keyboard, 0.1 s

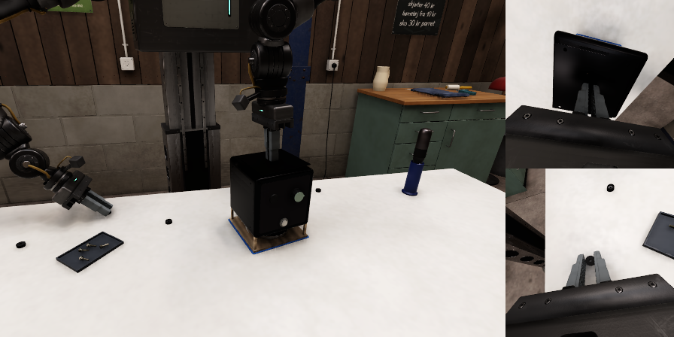R -398 431 693, 69 70 15, 21 0 -98, 17. L 51 240 637, 6 100 -3, -43 5 90, 7. Base. Camera 447, 1 40 92, 100 -2 0

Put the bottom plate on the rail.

R> x17 L> a1 x7
